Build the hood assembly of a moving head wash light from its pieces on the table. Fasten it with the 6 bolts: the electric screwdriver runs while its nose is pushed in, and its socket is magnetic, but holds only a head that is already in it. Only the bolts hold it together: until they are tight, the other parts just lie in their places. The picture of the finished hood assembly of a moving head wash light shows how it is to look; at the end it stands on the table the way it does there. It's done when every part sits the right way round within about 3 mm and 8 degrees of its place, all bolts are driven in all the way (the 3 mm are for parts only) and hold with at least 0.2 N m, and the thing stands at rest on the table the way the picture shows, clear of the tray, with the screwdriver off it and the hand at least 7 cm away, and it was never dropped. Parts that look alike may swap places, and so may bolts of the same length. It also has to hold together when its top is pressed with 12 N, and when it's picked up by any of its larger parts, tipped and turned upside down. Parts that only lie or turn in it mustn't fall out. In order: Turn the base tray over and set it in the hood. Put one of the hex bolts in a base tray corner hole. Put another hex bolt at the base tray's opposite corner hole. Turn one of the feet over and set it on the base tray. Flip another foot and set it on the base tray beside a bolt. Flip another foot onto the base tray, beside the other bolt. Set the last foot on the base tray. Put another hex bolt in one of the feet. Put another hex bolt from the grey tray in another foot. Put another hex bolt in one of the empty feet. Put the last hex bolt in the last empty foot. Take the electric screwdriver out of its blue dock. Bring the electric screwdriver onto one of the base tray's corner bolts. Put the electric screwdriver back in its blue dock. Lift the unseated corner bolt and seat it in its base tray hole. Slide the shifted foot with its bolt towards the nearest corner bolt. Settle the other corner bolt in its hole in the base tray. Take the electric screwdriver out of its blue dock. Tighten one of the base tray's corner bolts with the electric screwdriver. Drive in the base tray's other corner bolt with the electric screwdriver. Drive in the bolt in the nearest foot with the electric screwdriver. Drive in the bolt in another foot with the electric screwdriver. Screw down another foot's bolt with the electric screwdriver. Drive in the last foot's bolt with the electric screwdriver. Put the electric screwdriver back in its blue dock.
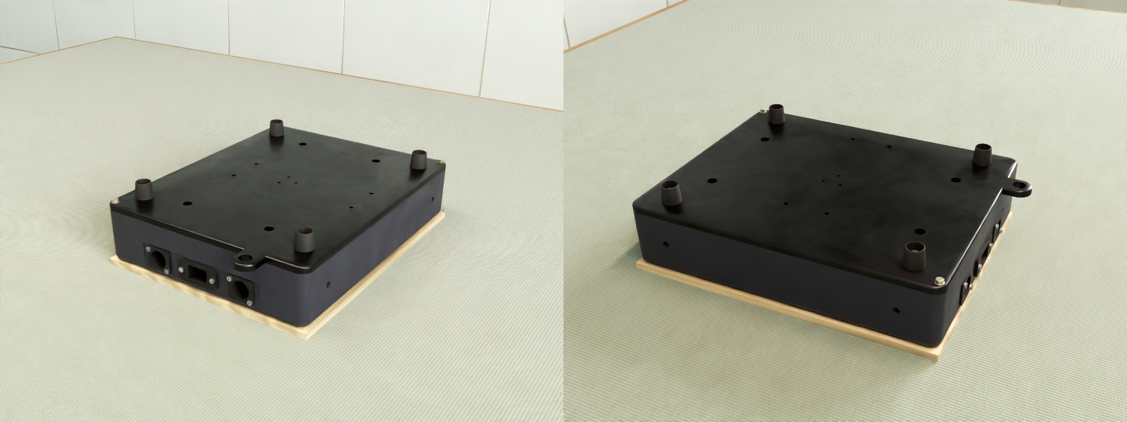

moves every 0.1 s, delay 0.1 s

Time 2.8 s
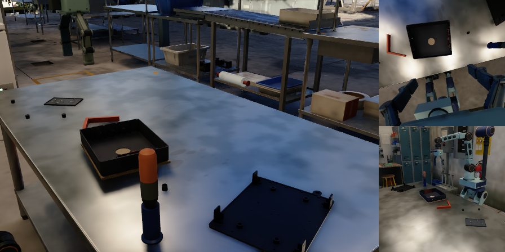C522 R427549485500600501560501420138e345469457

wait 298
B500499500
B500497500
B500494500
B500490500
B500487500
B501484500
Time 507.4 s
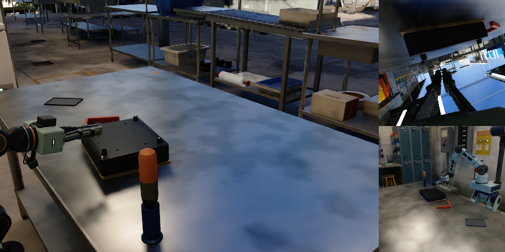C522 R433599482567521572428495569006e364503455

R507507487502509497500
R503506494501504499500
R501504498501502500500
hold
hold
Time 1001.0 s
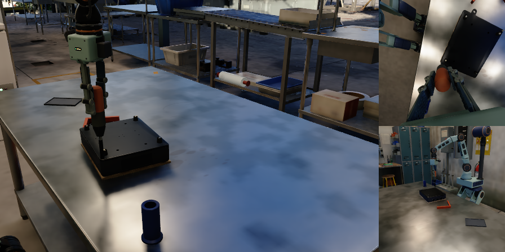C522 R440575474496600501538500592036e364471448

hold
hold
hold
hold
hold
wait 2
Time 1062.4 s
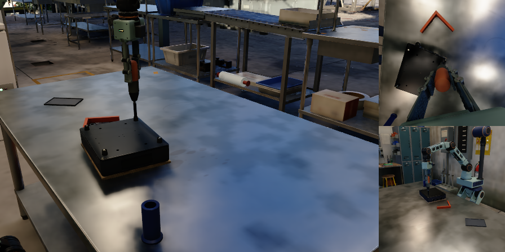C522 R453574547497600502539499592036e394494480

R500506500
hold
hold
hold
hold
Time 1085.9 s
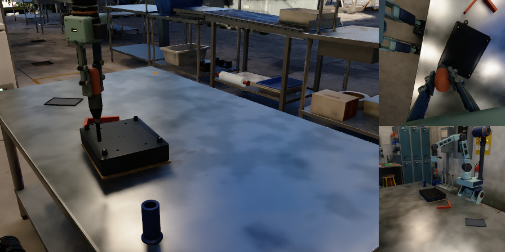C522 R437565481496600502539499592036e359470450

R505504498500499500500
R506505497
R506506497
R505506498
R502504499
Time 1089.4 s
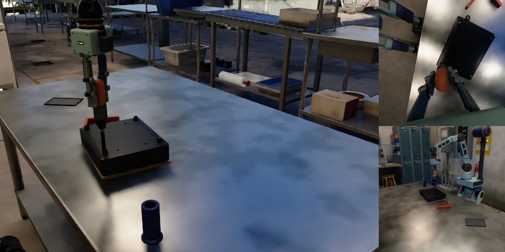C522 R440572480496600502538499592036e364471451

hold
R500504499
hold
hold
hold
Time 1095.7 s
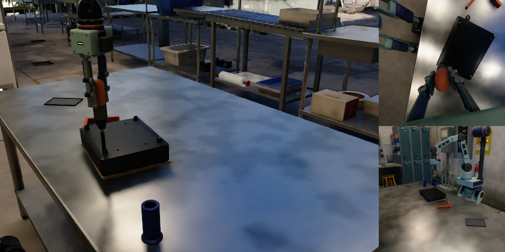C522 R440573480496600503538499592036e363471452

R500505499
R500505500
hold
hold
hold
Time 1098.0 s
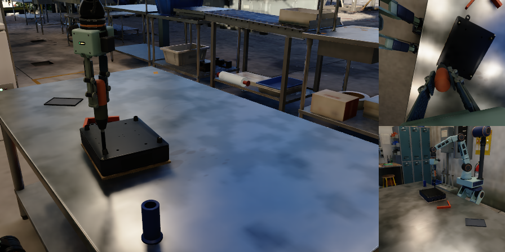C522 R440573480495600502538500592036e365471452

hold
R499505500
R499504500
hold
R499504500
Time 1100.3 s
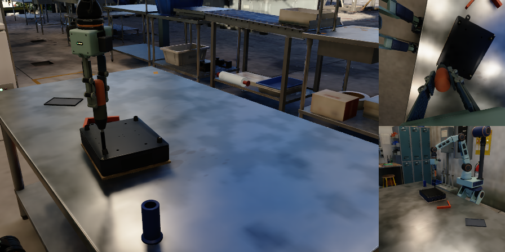C522 R439573480497600503538499592036e363471452

hold
R500505498
hold
R501505498
R500505499
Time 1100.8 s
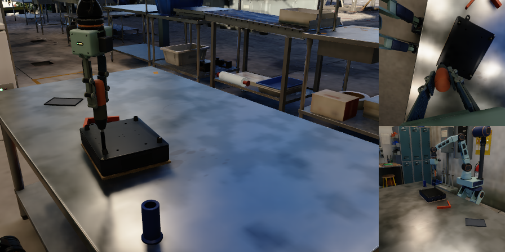C522 R440573480496600503538499592036e363471452

R500504500
hold
hold
hold
hold
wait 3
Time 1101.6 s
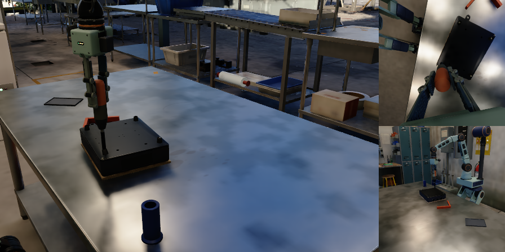C522 R440573480496600502538499592036e364471452

hold
hold
hold
hold
hold
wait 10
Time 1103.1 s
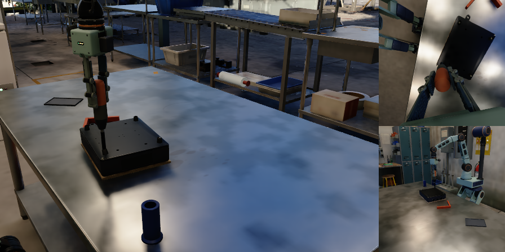C522 R440573480496600502538499592036e364471452

hold
hold
hold
hold
hold
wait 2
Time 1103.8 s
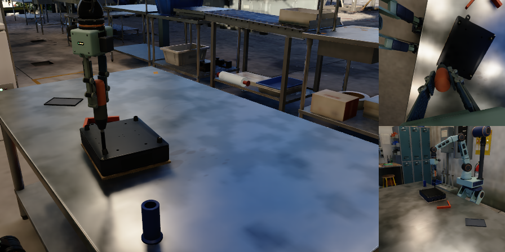C522 R440573480496600502538499592036e364471452

hold
hold
hold
hold
hold
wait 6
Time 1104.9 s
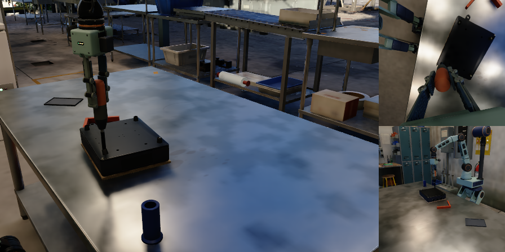C522 R440573480496600502538499592036e364471452

R500505499
R500505497
R501505497
R501504498
R502504499
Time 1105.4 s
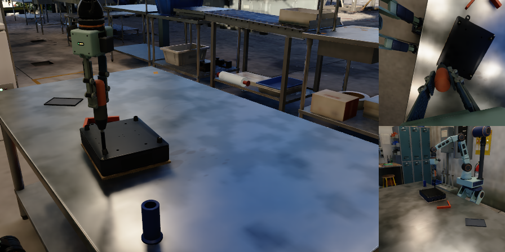C522 R440573480496600503538499592036e364471452

R501505500
R501505500
R501504501
R501504501
R500504501
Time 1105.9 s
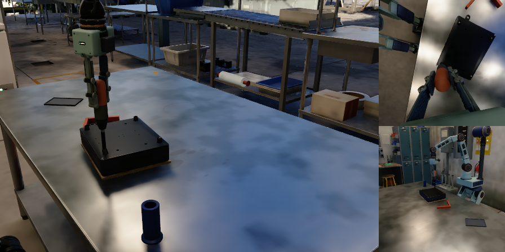C522 R440573480495600502538500592036e365471452

R499504501
R499505501
R499504501
R498504501
hold
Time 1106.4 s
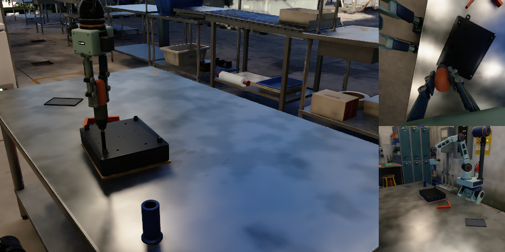C522 R440573481496600501538500592036e364471452

hold
hold
hold
hold
hold
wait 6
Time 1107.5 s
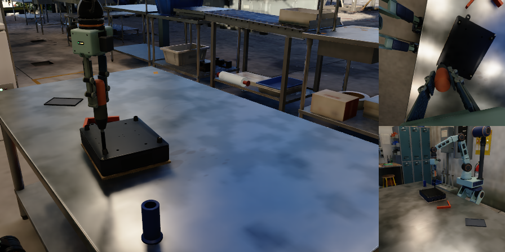C522 R440573481496600501538500592036e364471452

hold
hold
hold
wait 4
R499504500
R498504500
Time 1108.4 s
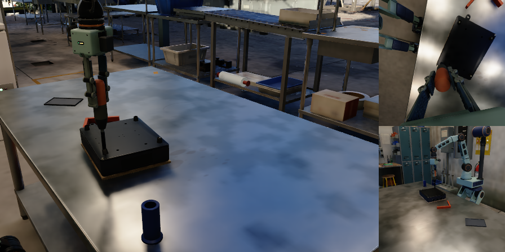C522 R440573481496600501538500592036e364471452

R498505499
R498505499
R498504499
R498505498
hold
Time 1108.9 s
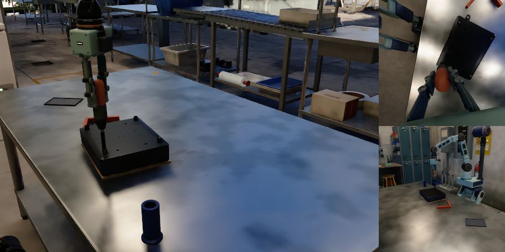C522 R439573480497600502538499592036e363471452

R499504497
R499505497
R499505497
R500505497
hold
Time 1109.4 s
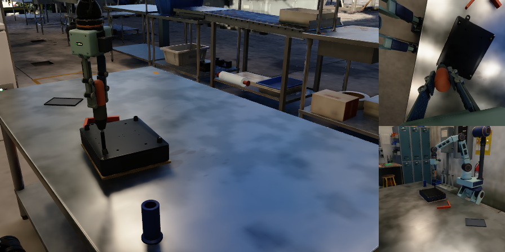C522 R439573480497600503538498592036e363471452

R501505498
R500505500
R500505501
hold
hold
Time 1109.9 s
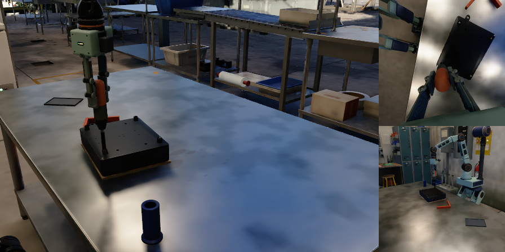C522 R440573480496600503538499592036e364471452

R500504499
hold
hold
hold
hold
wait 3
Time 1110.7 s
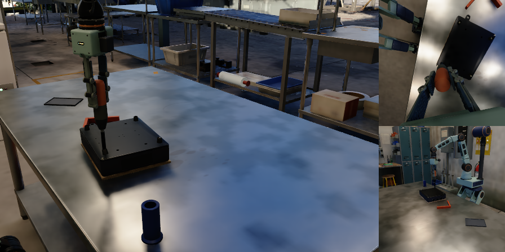C522 R440573480496600502538499592036e364471452

hold
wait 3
R500503500
R499501500
R499499500
R499498499
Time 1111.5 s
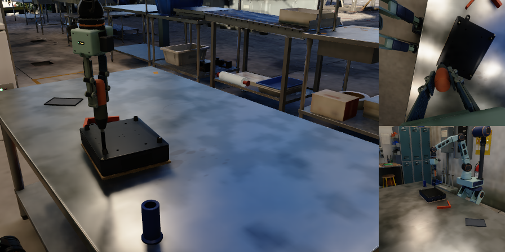C522 R440572480496600502538500592036e364471452

R499497499
R500496499
R500494500
R500493500
R500492500
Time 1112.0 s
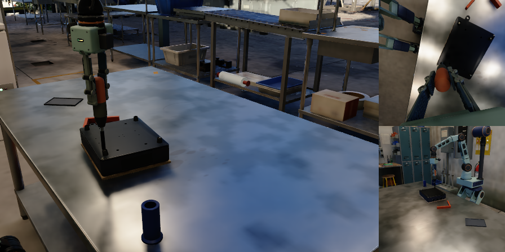C522 R440571480496600502538500592036e363471452

R500491500
R499491500
R498492500
R496493501
R495494501
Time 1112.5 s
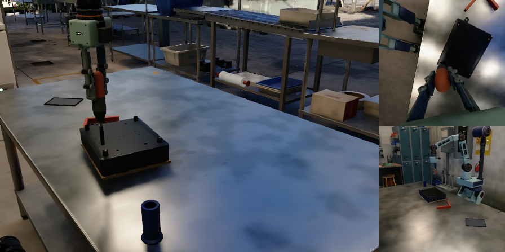C522 R439567480496600502538500592036e361470451

R495495501
R495496501
R496498501
hold
hold
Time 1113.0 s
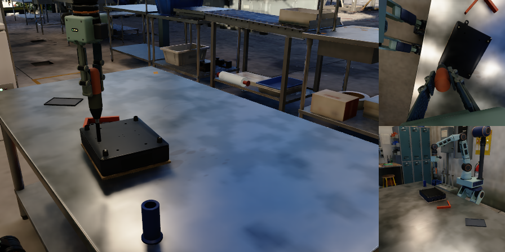C522 R437565481496600502538500592036e359470451

hold
R500498500
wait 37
R501500499
R503501497
R505502495
R507503494
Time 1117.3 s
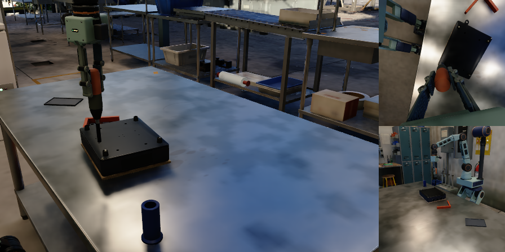C522 R437565480496600502538500592036e359470451

R509504493
R510505493
R509506493
R508506495
R505506497
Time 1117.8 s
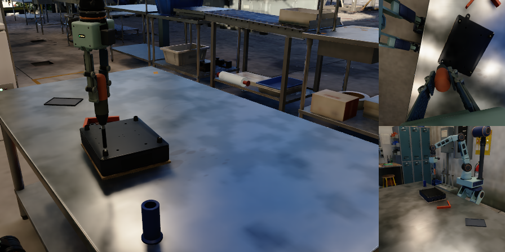C522 R442568477496600502538500592036e364471451

R502506498
R500506499
R500505500
R499503501
R498502502
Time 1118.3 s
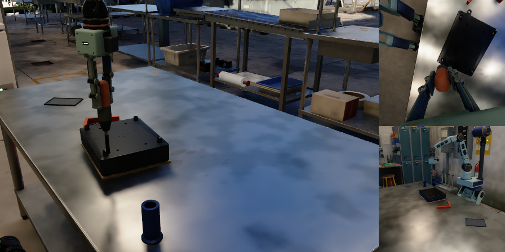C522 R444572476496600502538500592036e366472451

R498500502
R498499502
R498498502
R498498502
R498498502
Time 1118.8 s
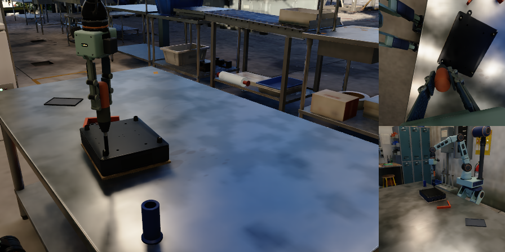C522 R443573477496600502538500592036e366471452

R498499502
hold
hold
R501497500
R501495499
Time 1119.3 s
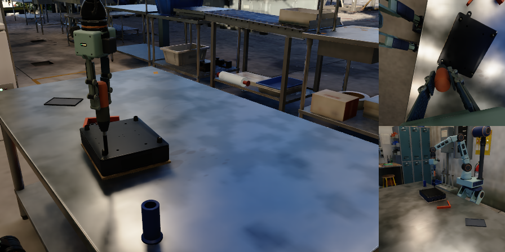C522 R442573478496600502538500592036e365471452

R500493499
R500492499
R498490500
R496489502
R493489504
